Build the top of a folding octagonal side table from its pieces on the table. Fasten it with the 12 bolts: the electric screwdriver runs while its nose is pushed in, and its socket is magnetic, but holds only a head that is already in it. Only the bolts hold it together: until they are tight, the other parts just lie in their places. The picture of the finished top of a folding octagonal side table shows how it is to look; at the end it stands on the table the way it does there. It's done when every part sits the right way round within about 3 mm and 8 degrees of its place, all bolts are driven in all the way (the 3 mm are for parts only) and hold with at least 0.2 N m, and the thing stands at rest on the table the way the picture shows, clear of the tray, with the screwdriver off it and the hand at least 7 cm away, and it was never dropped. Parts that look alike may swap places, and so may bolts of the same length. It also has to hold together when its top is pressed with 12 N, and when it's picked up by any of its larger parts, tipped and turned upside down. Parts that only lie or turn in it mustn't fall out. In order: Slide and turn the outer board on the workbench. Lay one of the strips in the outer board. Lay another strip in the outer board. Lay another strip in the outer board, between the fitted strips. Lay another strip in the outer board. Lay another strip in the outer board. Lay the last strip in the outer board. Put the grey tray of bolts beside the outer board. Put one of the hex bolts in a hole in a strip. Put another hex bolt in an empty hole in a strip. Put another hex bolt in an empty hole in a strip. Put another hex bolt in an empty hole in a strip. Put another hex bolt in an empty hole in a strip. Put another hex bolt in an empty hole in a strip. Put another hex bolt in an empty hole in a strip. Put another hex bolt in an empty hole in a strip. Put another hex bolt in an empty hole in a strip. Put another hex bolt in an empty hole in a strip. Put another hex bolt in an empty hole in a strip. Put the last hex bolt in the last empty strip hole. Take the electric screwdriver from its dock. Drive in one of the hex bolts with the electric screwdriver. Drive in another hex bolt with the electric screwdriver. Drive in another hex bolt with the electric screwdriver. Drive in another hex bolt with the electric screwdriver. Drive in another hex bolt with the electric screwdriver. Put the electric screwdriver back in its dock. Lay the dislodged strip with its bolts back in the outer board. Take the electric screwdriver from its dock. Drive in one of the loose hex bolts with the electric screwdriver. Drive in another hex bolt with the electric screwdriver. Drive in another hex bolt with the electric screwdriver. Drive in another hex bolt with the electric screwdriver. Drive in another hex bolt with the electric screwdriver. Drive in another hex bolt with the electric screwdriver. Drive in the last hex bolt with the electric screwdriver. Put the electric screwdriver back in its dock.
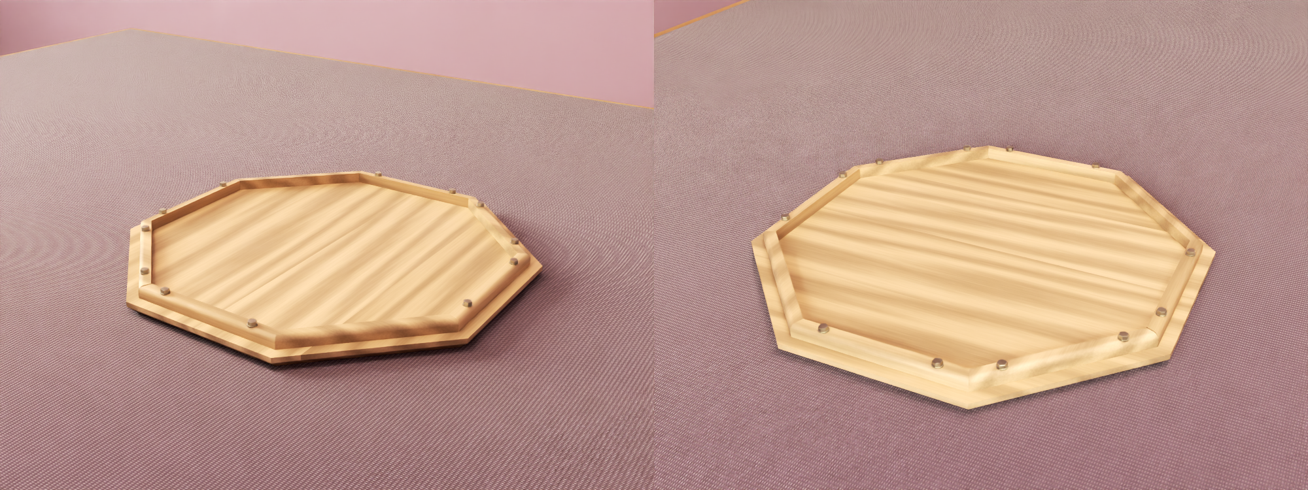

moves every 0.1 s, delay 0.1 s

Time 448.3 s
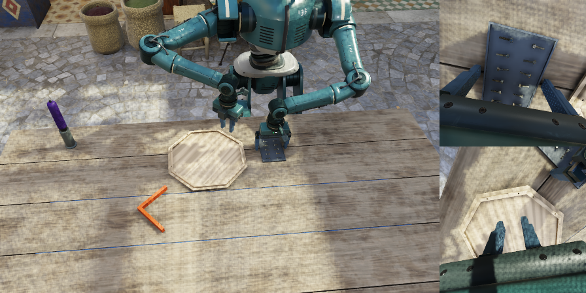C548 R508741492499600500582501443029e439667518 L554765490499600500400499492110e626693504

R492500494500510500500e496496505 L502488501500503502500
R487500491500517500500 L506480502500508504500
R481500488499524500500 L514478504499515508500
R477500485500530500500 L521482507499523512500
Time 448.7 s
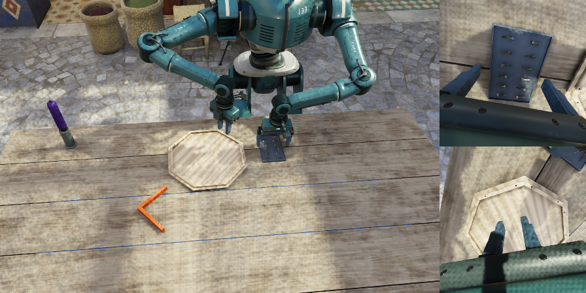C548 R503741489499600500567500426029e437666521 L557758491493600500400493503110e633688504

R474499481500534500500 L526486510498529515460
R473500480500536500500 L527491512497531517460
R472500481500536500500 L527494513495531518460
R472500481500536500500 L527496513494531518460
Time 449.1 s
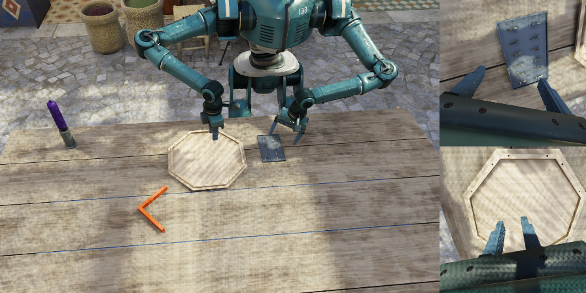C548 R491741479500600501516501401029e434666526 L570754496467594503419470550081e655686513

R473500480500536500500 L527497512492530517460
R473500480499535501500 L528498512490529518460
R473500481499535501500 L528499512488529519460
R473500481500536500500 L529500511486528519465
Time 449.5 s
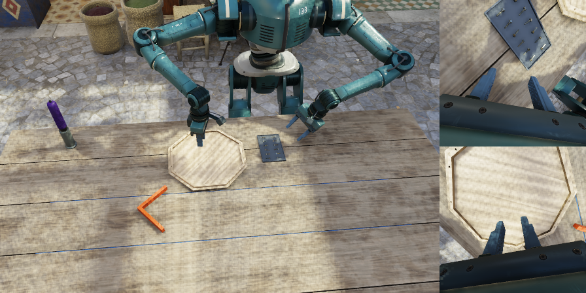C548 R479740471500600500464500407029e433666528 L581753500445583508456464582045e673685528

R472500480500536500500 L528499510484527519500
R472501480500536500500e500497498 L528498510484525519500
R473500481500535500500 L526497510484523517500
R473499481500535501500 L523497509486520515500
